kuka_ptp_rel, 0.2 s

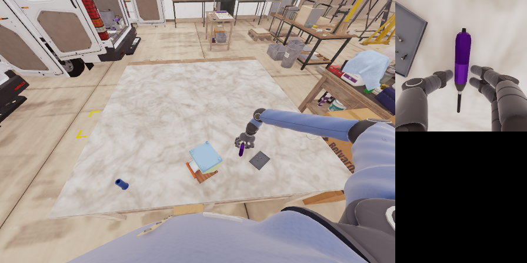R joints 60 54 -90 93 -63 -22 60, 686 -418 32, 6 -3 -100, 44 90 0, 36, tips 0 -29 175, 15 30 177, -15 30 177. Torso joints 908. Base. Head -4 51. Camera 132 -14 958, 62 -4 -78, -7 -100 -1

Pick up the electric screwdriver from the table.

PTP_REL {A1 -0.36, A2 -0.19, A3 -0.04, A4 -0.50, A5 0.49, A6 -0.06, A7 -0.41}
GRIP(26.3)
SET_thumb({thumb_x 0.0, thumb_y 3.2, thumb_z -0.2})
SET_index({index_x 0.0, index_y -3.2, index_z 0.0})
SET_middle({middle_x 0.0, middle_y -3.2, middle_z 0.0})
